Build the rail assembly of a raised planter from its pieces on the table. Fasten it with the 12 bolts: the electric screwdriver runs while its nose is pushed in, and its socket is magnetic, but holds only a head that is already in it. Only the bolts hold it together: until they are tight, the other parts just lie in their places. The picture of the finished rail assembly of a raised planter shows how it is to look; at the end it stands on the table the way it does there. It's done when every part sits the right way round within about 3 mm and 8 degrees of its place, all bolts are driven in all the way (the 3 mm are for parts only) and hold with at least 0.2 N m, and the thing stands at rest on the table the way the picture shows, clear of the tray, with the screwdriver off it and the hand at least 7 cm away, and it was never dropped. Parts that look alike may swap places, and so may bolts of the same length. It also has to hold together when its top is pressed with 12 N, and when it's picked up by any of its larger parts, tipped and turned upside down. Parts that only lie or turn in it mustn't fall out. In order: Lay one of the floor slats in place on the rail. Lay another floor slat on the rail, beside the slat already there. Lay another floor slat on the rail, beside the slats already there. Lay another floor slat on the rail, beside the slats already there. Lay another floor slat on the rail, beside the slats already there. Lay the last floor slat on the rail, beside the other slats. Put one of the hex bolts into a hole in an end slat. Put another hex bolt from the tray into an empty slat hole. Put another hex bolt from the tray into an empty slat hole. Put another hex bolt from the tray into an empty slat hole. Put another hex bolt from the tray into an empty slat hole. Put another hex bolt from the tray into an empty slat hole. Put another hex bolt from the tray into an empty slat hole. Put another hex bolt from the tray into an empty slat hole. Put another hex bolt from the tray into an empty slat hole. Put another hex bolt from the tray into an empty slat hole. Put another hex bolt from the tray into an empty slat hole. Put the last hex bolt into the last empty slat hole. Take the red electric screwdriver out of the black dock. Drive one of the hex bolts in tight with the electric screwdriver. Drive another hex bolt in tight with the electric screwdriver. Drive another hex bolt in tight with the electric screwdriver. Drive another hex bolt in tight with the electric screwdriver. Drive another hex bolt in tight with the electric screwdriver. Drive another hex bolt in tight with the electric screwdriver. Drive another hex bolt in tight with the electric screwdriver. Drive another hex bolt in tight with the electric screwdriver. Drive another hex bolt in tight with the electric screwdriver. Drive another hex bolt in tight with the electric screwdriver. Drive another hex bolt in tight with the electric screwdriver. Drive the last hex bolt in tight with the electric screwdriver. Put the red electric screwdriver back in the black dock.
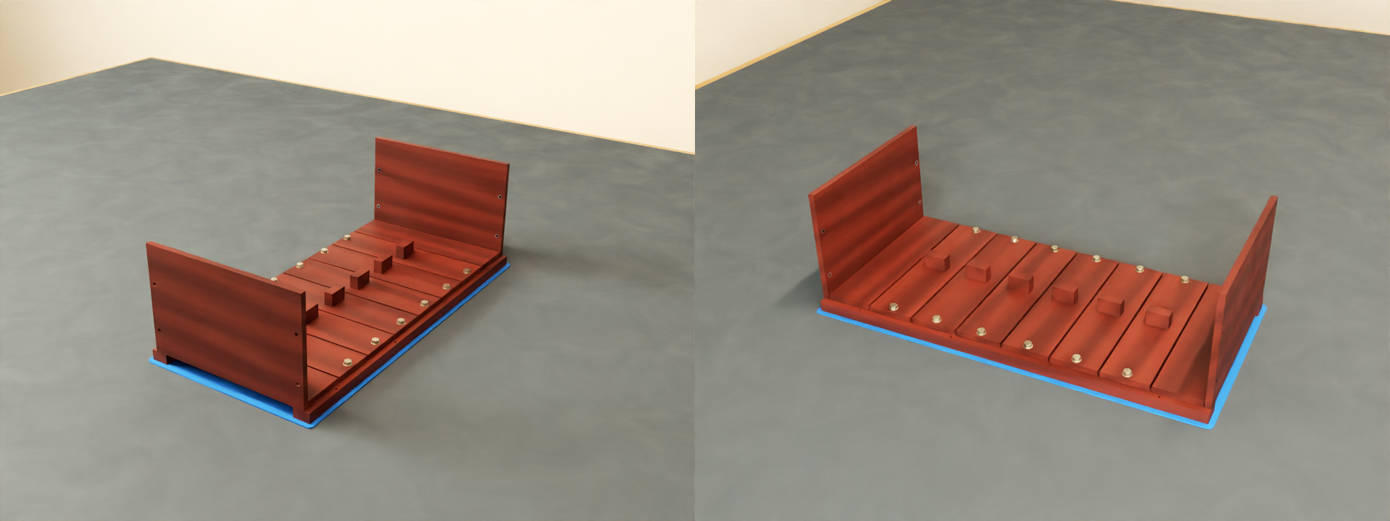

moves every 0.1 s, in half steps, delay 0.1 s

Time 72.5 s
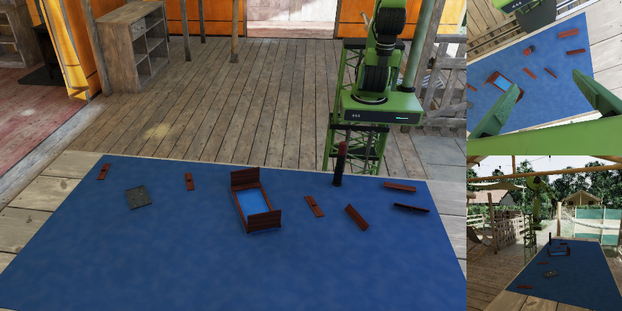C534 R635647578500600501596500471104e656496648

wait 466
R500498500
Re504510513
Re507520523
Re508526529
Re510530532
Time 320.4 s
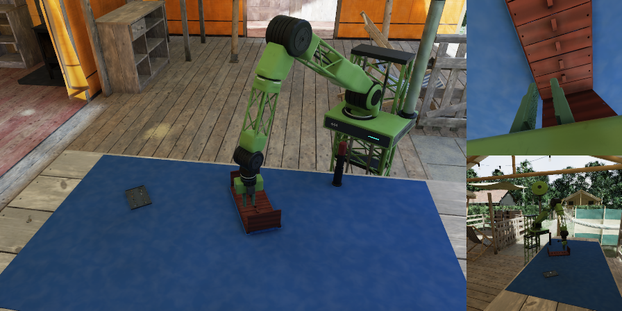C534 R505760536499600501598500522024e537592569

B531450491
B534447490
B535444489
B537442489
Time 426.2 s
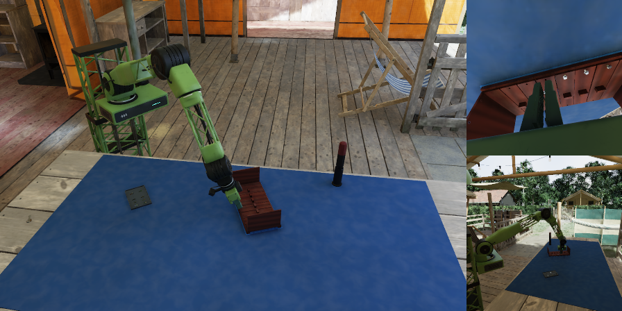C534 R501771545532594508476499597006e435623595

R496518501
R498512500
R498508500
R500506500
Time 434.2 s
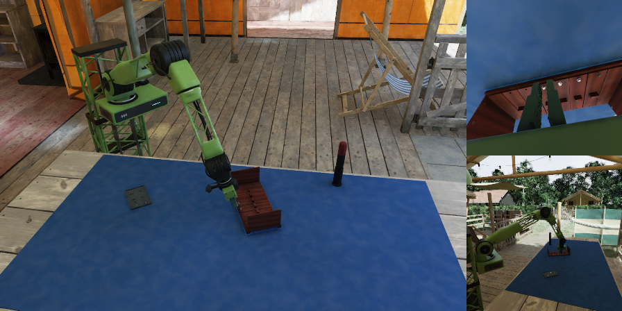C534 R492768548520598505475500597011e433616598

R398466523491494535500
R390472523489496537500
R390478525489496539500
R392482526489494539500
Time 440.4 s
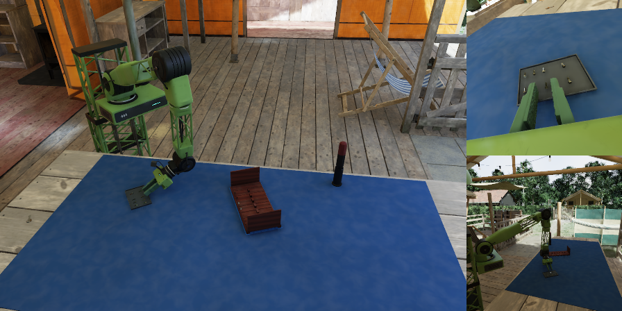C534 R386772572422549461456501590024e436625594

R483510494
R481512493500502500500
R487512494
R494512497
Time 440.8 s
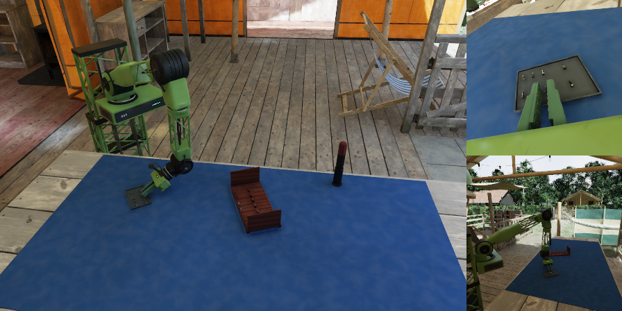C534 R383774570421549463458501591012e433627591

R498512500
R500510500
R500508500500500498488
hold
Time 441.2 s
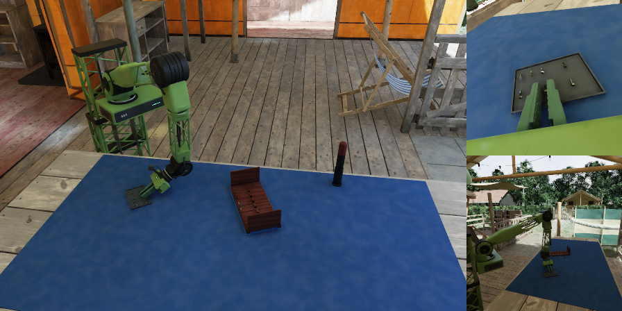C534 R383776570421549463458501591012e434629591

hold
hold
hold
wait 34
R502498498
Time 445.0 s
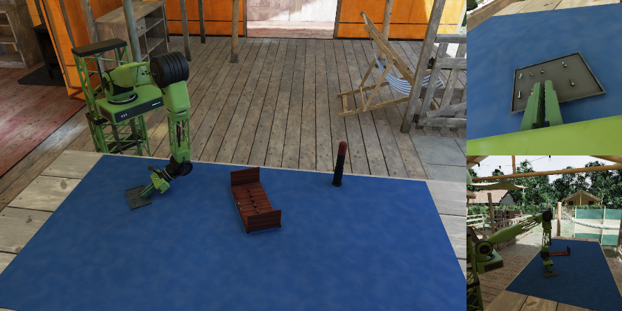C534 R383776570421549463458501591006e434629591

R505488497503502496500
R515476496503502492500
R533466492506502487500
R554462487509502481500
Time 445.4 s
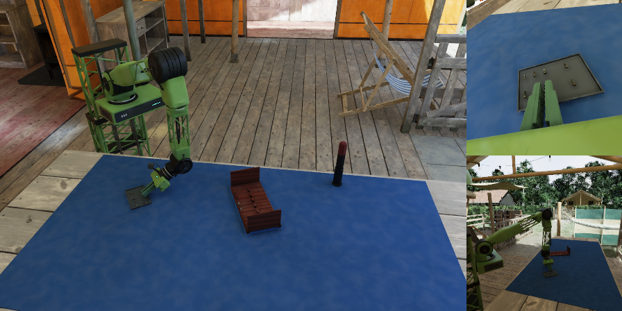C534 R387771569424555465459501591006e432621593

R574462478512504473500
R588466474514506470500
R594472474514504470500
R598476475512504469500
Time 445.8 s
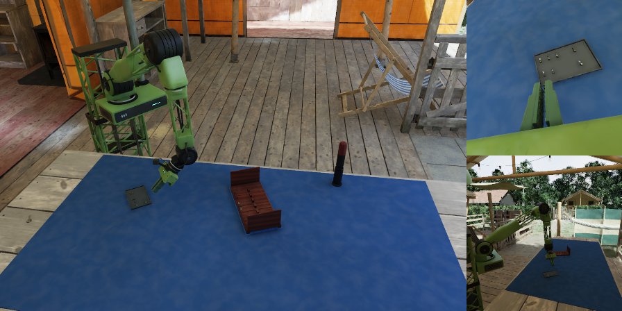C534 R405764564436572473462501592006e428606600

R604478474512504469500
R607482472512504467500
R605488470512504467500
R603492470512504467500
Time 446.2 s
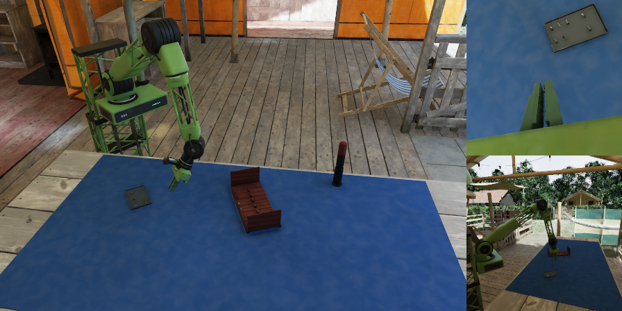C534 R430759557456588483465500594006e427599604

R605492470512504467500
R605494470511504467500
R605498468511506467500
R607502468511506467500
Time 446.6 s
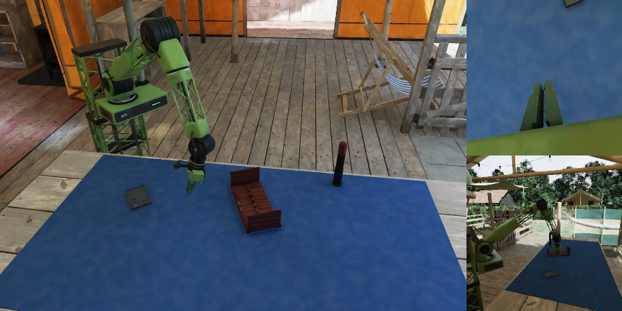C534 R450758551474596491469500595006e426599604

R613502473511504467500
R612504475511504467500
R609508472511504467500
R607512472511504467500
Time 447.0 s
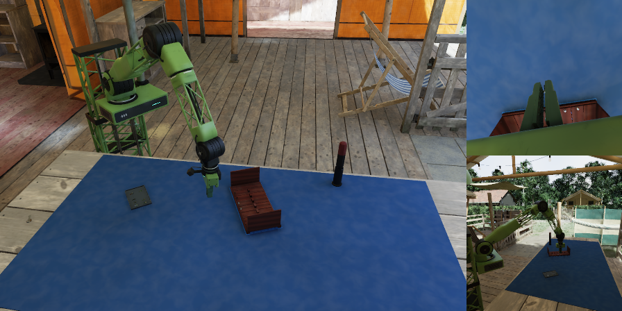C534 R473758545497600499472500596006e429605601

R606518474511504467500
R602524475509504467500
R592532476508504469500
R577536480508504473500
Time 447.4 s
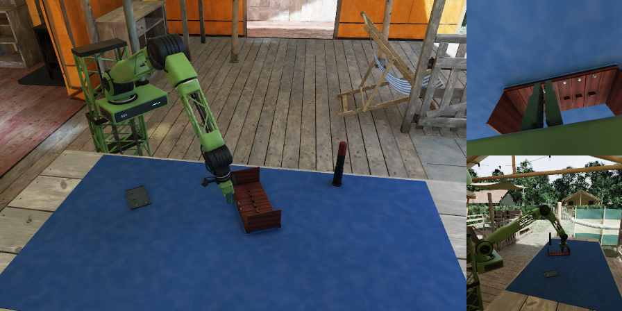C534 R497763539522597506475500597006e432617596

R558540486505504478500
R538536491504504484500
R517530494504502488500
R506522497
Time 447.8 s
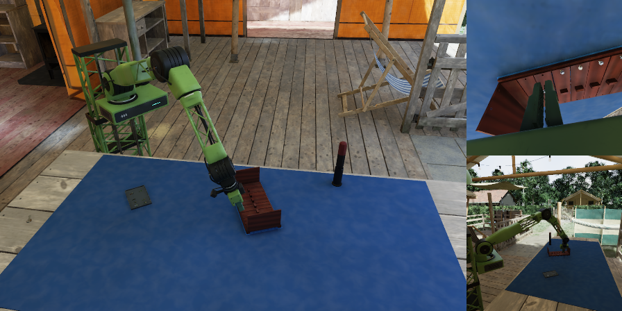C534 R504769537531595508476500597006e434626593

hold
R500504502
hold
hold
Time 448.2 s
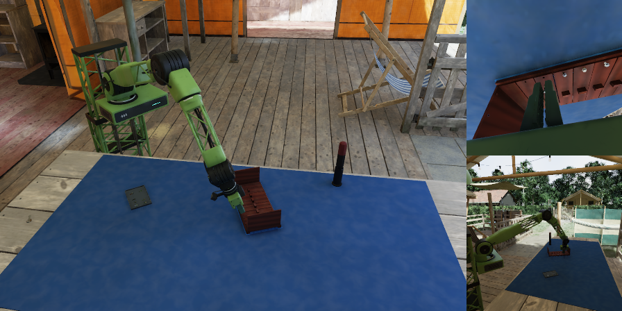C534 R504771537532594508477500597006e434627592

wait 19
R498506500
R496516499
R496522497
R498518498
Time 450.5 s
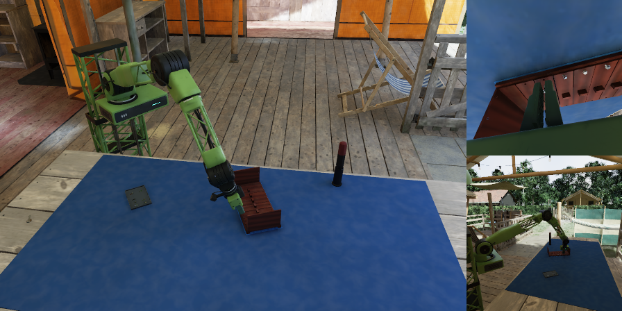C534 R504773537532594508477499597006e434629591

R498510500
R498508502
hold
hold
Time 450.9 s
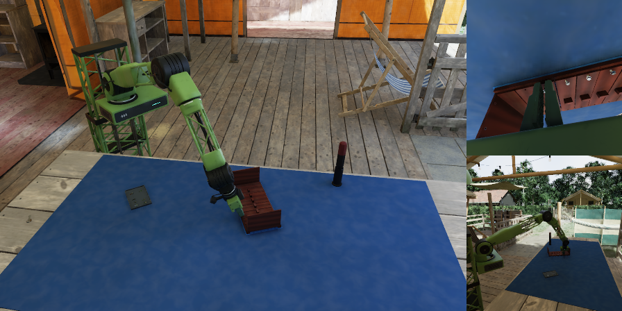C534 R503775537532594508477500597006e435630591

hold
hold
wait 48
R500500500500500500514
R500500500500500500505
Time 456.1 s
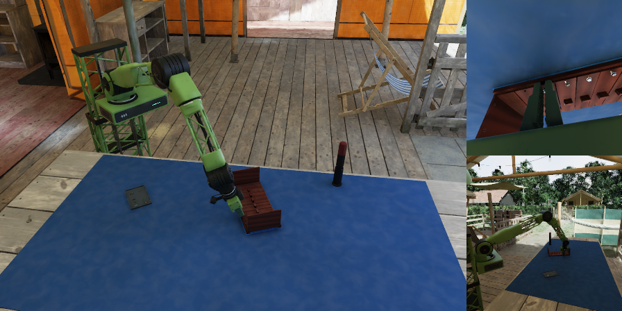C534 R503775537532594508477500597007e435630591

hold
hold
R500498500
R498488500500500502500
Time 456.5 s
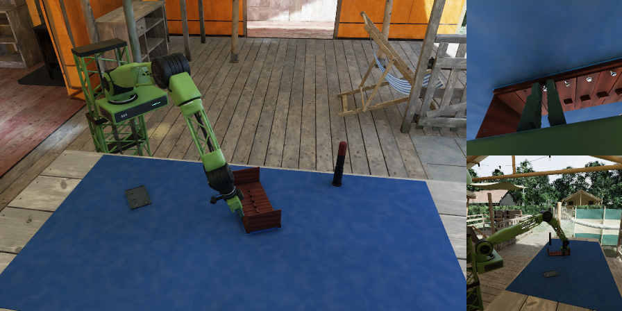C534 R503775537532594508477500597011e435630591

R490476503497498508500
R469466506496498514500
R446460509495496520513
R421462516492496527500
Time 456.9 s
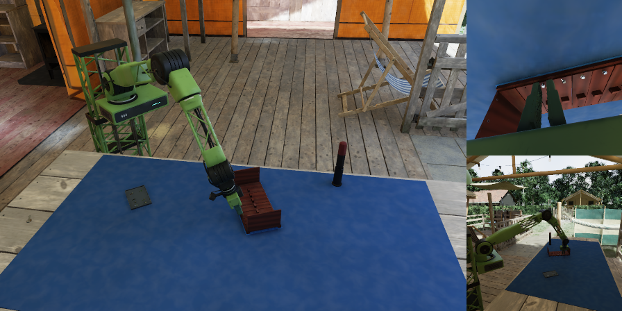C534 R497768538523597506475500597012e433622594

R408466522491496533500
R400472525491494535500
R396478524489494535500
R396484526489494533500
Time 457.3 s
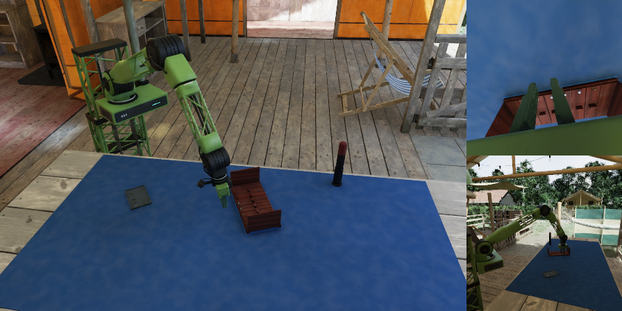C534 R479763542503600501472500596024e430610599

R396486526489494533500
R392486524489496535500
R390486523489496535500
R390492525489494535500
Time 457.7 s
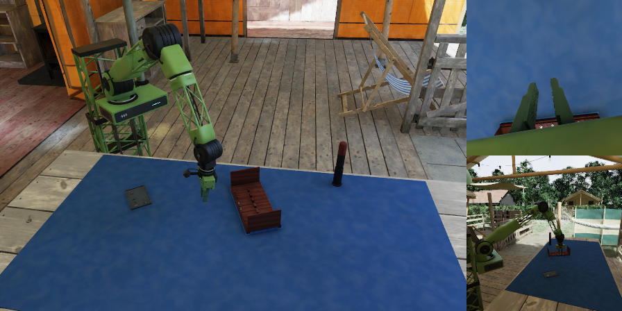C534 R456760548479598492468501595024e427602602

R388498525489494535500
R388502523488496533500
R386502519488496533500
R390504519488496533500
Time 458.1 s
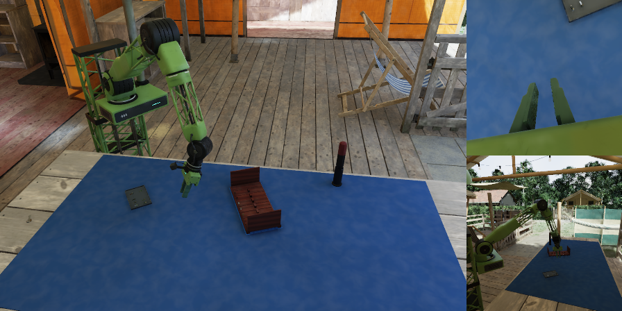C534 R432759553458589483464501593024e425600602

R394506520488496533500
R396508522488494533500
R396508522488494533500
R394514520488496531500
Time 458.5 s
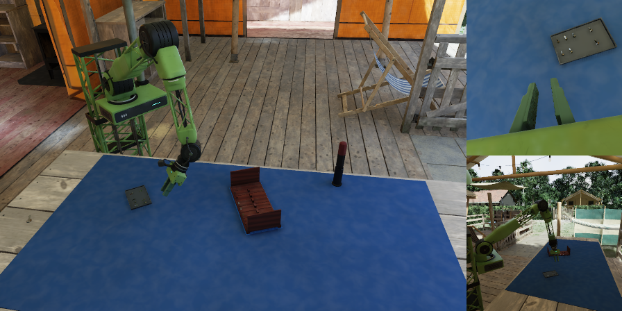C534 R409761557440575473460501592024e425604599

R395520518486496530500
R403526515488496529500
R417528515489496525500
R434530511491498519500
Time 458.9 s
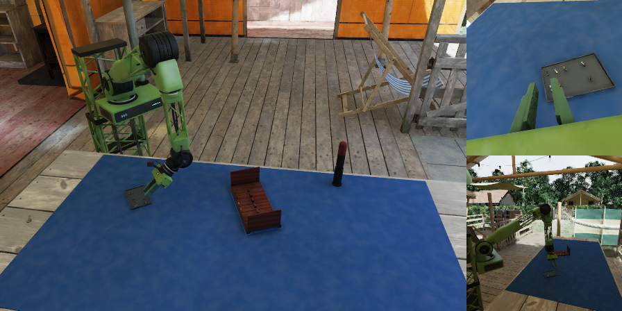C534 R388765561427559465457501590024e425615592

R455528508494498513500
R473524504495498509500
R488518502497498508500
hold
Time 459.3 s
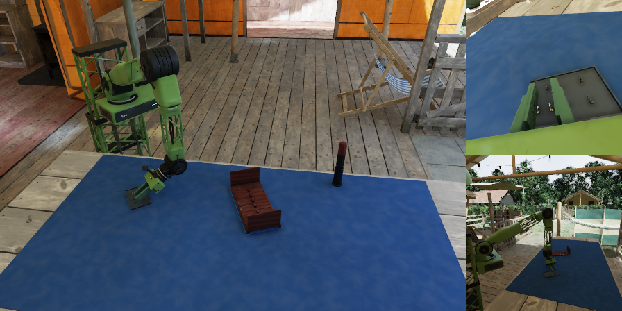C534 R379771562423550461456501590024e426624587

hold
hold
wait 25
R496502497500500500486
R491508493500492500500
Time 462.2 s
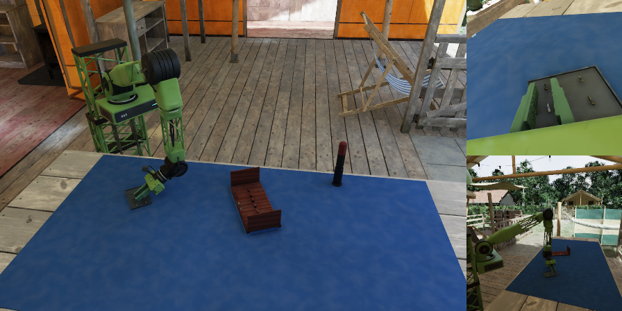C534 R379772562422549461455501589024e426625587

R485514490500486500500
R487516490500486500500
R491514493498490500500
R496514497
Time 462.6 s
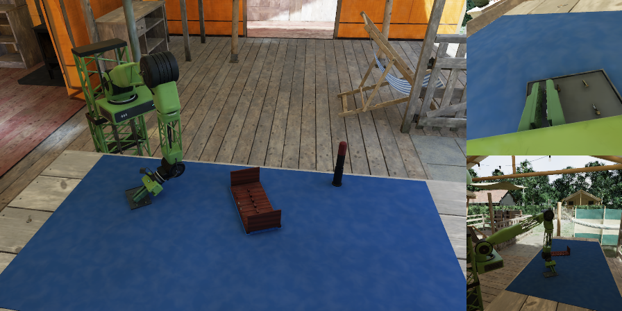C534 R376775560426549453447501585010e424628584

R500512500
R502510500
R500510500500500498490
hold
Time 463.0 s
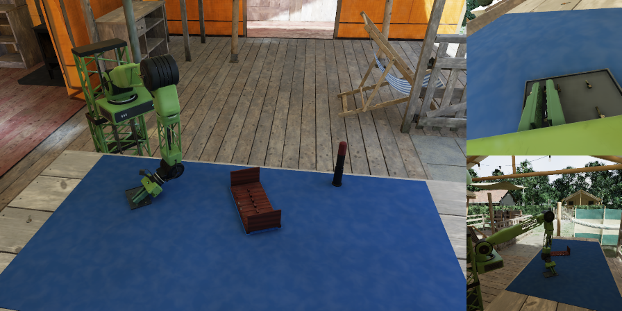C534 R376776560426548453447501585010e425630584

hold
hold
hold
hold
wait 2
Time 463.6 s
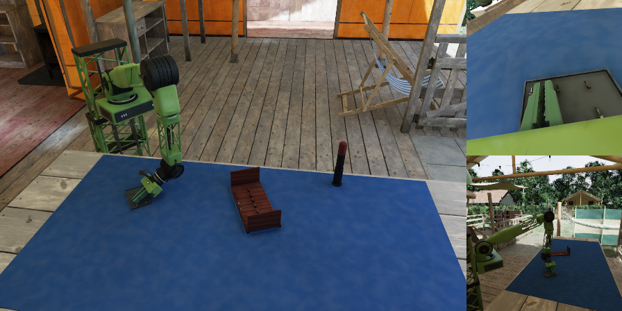C534 R376776560426548453447501585006e425630584

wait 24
R503504496
R505492497503500496500
R509474495505500493500
R519450496505502491500
R539440493508504487500
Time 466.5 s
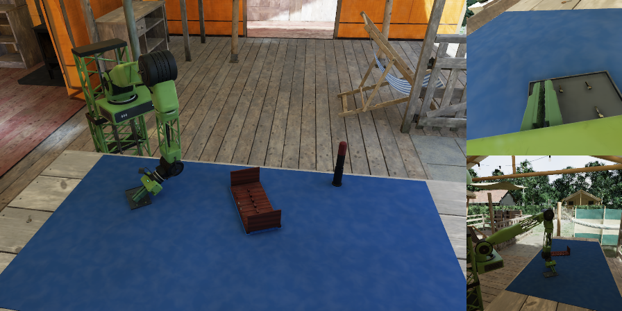C534 R378770559428553455447502585006e423621587

R564442489513506482500
R581448481515508478500
R590456476516508474500
R596468475514506472500
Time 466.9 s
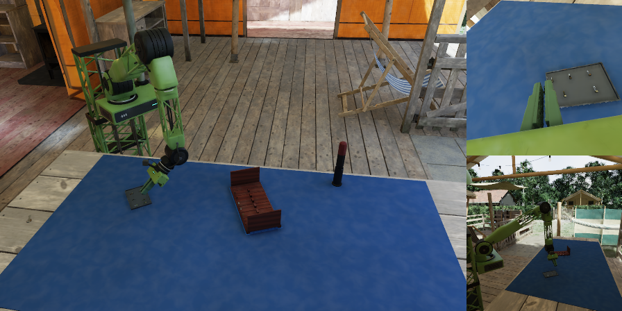C534 R394759556436568464452501588006e420603596

R600478475514506472500
R604486478514506472500
R604490476514506472500
R606494476514508472500
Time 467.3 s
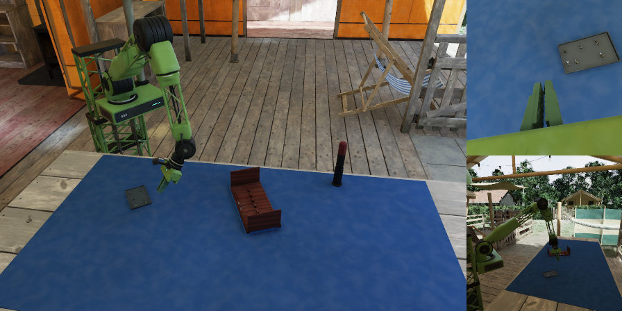C534 R416754550450583475456501590006e420596602

R608498474514508472500
R610500475514506472500
R610502475512506469500
R608506474512508469500
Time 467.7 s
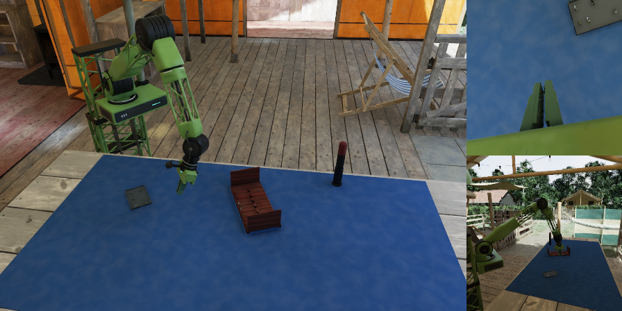C534 R440753545467593486461501592006e422597602

R609506472512508471500
R608508474512506471500
R606512476512506469500
R604518478510508469500
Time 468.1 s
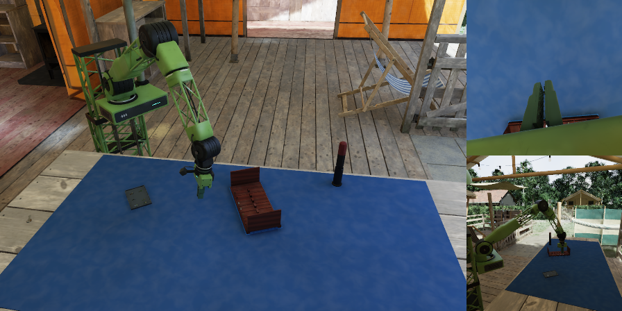C534 R464754539487599495466500594006e426604599

R604522476510508469500
R606528474510506469500
R609530470510506469500
R604532474510508471500
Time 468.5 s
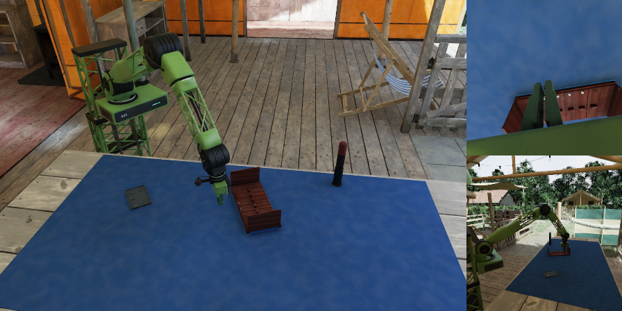C534 R487759533509600503471500596006e430616595

R594538478508508471500
R577542482505506475500
R554542485505504480500
R536538491504504486500
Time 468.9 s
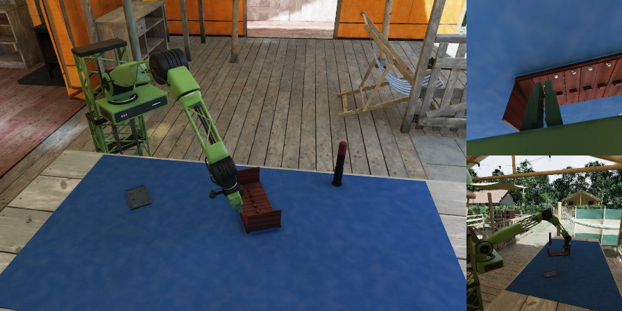C534 R505767528527596507475500597006e434629591

R517532494503504490500
R506524499501502494500
hold
hold
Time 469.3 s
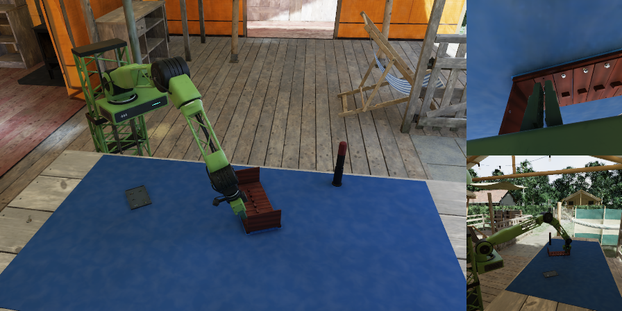C534 R507771528531595507477500597006e434633589

hold
hold
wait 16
R498504500
R496516499
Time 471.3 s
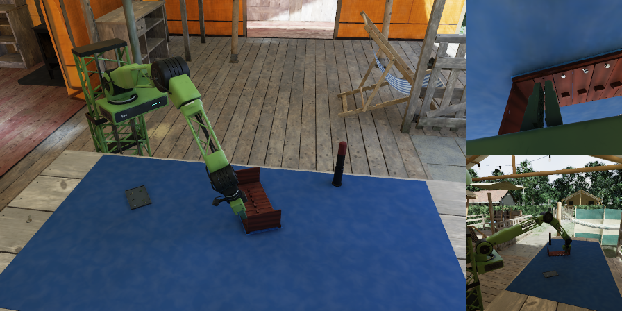C534 R506771528531595507477500597006e434633589

R494524499
R496522499
R498514500
R500508500
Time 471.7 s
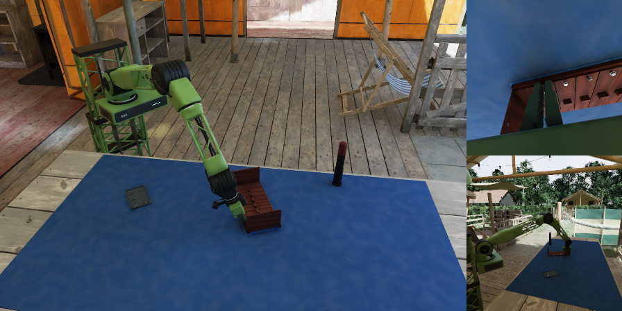C534 R505776528531595507477500597006e434636588

R500506500
hold
hold
hold
hold
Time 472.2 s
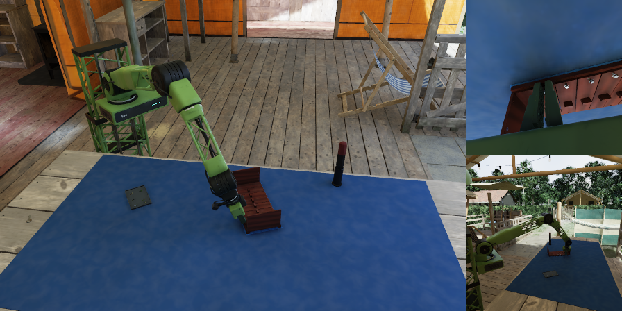C534 R505776528531595507477500597006e434637588

hold
hold
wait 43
R500500500502500500514
R500500500500500500505
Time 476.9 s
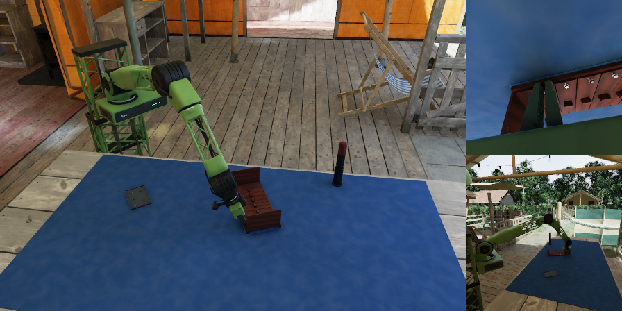C534 R506776528531595507477500597006e434637588

hold
hold
R498496500
R496488501499498504500
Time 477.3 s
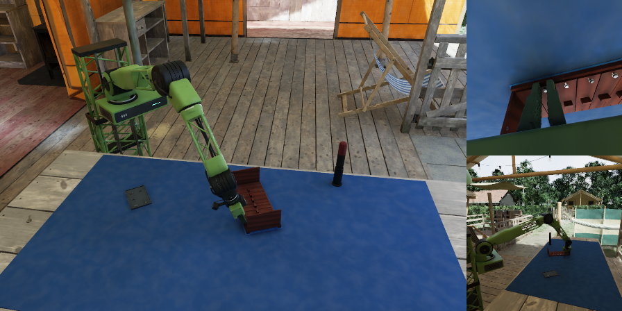C534 R505776528531595507477500597011e434636588

R485474506499498508500
R466464512496498514500
R443460520495496522513
R425460530492494527500
